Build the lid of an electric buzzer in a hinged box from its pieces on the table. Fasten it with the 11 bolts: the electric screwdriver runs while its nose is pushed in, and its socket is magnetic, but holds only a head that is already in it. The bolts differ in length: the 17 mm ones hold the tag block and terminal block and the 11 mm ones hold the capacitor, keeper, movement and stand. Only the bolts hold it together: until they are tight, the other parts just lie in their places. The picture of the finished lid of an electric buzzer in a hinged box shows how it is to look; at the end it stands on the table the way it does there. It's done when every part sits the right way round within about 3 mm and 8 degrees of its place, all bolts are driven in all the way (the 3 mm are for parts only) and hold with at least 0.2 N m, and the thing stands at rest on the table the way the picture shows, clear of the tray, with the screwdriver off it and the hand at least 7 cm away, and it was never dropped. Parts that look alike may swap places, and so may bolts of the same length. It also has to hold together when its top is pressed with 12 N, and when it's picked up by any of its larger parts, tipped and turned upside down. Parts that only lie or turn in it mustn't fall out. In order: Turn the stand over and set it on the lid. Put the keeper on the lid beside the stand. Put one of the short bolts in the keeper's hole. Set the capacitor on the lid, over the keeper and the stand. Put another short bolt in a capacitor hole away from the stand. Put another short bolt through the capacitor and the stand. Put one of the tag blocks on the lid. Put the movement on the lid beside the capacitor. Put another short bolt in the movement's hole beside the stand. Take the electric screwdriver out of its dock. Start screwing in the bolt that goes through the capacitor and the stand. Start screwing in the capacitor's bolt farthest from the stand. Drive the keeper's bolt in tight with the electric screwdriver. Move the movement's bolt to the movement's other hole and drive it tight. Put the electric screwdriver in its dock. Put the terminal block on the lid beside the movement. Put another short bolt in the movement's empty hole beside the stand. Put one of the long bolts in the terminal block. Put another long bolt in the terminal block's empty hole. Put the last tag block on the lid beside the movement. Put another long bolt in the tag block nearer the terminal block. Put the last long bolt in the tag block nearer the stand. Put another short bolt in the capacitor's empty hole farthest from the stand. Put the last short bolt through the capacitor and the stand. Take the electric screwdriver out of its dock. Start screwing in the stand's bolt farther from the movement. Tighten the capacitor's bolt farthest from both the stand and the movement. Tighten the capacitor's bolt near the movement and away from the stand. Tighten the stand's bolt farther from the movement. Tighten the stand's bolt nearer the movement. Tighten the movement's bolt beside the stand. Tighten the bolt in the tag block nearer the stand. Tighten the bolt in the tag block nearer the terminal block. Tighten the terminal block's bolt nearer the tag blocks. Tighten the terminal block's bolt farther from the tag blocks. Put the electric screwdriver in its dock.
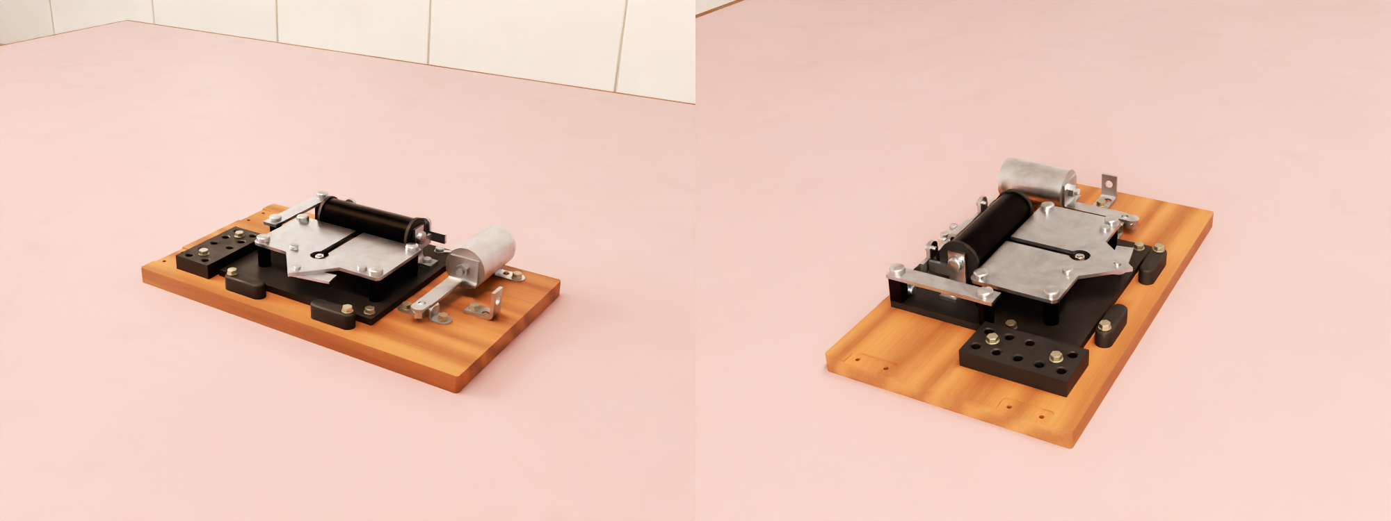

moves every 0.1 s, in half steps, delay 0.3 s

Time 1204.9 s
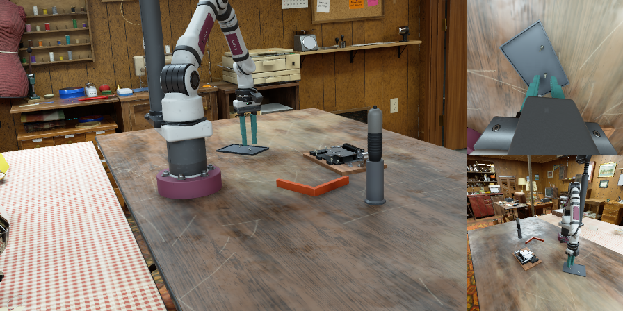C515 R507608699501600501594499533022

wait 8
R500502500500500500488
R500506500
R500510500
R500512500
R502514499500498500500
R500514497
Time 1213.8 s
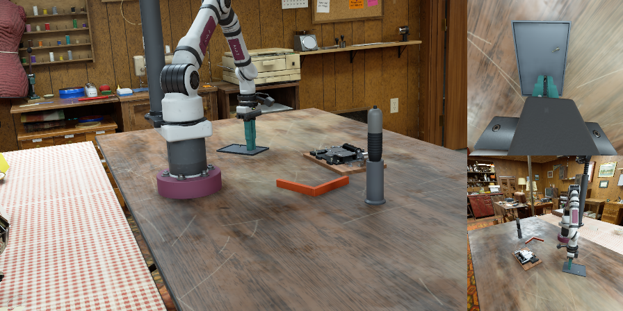C515 R508613699500600501566499575009

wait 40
R500496500
R500492500
R498488501498500497500
R498484501493500490500
R498486501487500485500
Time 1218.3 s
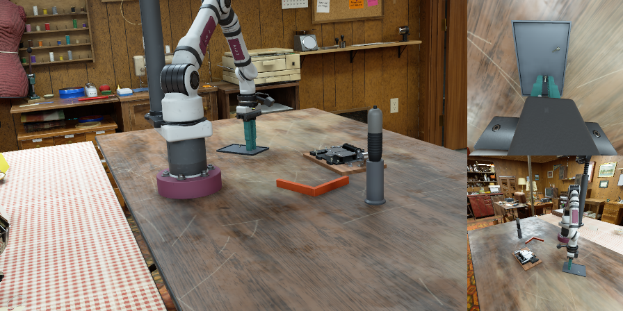C515 R508613698500600501566499575010

R500492500480500480512
R500494500477500475500
R500494500478500474500
R500498500478500474500
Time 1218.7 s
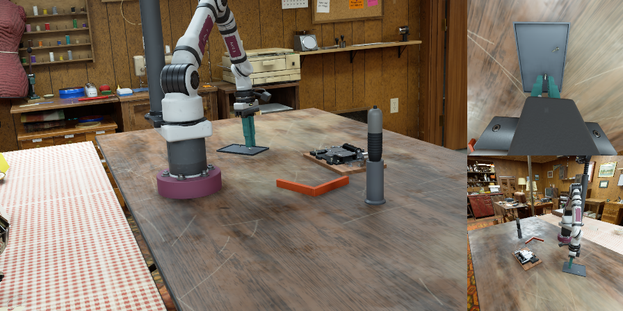C515 R508610699507600496566499575010

R500498500475500473500
R500496500475500473500
R500496500478500474500
R500496500478500474500
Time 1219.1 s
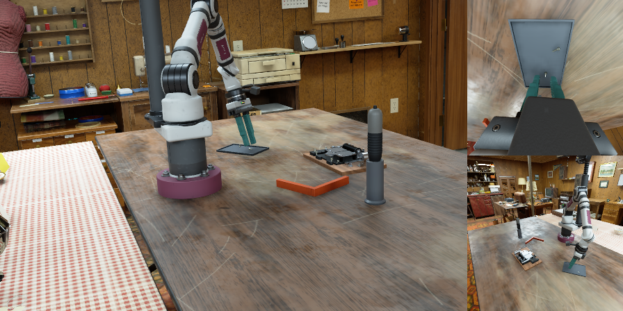C515 R508608699525595479566499575022

R498496501478500474500
R500498500477500475500
R500498500477500475500
R500496500475500473500
